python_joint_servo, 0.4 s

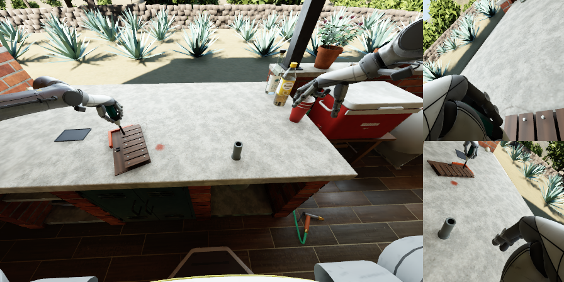R joints 121 101 -113 118 123 -51 -20, 538 -379 281, 0 0 -100, 64 77 0, 104, tips 9 -10 133, 26 112 135, 7 112 136, -11 43 71. L joints 70 82 -77 96 93 -36 -4, 710 439 138, 11 5 -99, -84 54 -7, 22, tips 16 -32 133, 25 -67 135, 6 -75 136, -12 -65 131. Torso joints 615. Base. Camera 134 -4 555, 69 -3 -72, -4 -100 0
right.servo_j([2.121, 1.761, -1.970, 2.068, 2.143, -0.882, -0.348])
right.gripper.move(0.104)
right.move_thumb(0.009, -0.010, 0.133)
right.move_index(0.026, 0.112, 0.135)
right.move_middle(0.007, 0.112, 0.136)
right.move_ring(-0.011, 0.043, 0.071)
left.servo_j([1.224, 1.432, -1.339, 1.678, 1.626, -0.635, -0.073])
left.gripper.move(0.022)
left.move_thumb(0.016, -0.032, 0.133)
left.move_index(0.025, -0.067, 0.135)
left.move_middle(0.006, -0.075, 0.136)
left.move_ring(-0.012, -0.065, 0.131)
torso.move(0.615)
base.move(0.000, 0.000, 0.000)

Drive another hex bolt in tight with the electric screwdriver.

right.servo_j([2.121, 1.759, -1.970, 2.066, 2.143, -0.882, -0.347])
right.gripper.move(0.103)
right.move_thumb(0.009, -0.010, 0.134)
right.move_ring(-0.011, 0.043, 0.070)
left.servo_j([1.218, 1.428, -1.342, 1.673, 1.629, -0.631, -0.077])
left.gripper.move(0.007)
left.move_thumb(0.020, -0.058, 0.124)
left.move_index(0.024, -0.057, 0.131)
left.move_middle(0.006, -0.060, 0.131)
left.move_ring(-0.011, -0.062, 0.130)
